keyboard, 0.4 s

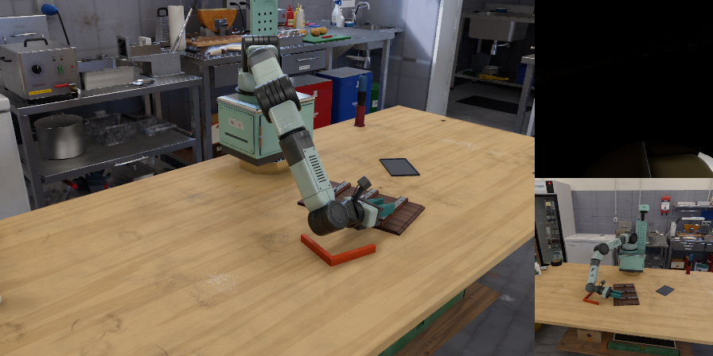R 314 599 1199, 76 17 63, -64 -1 77, 26. Camera 647, 0 40 92, 100 0 0

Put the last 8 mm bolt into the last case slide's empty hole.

> a1 r2
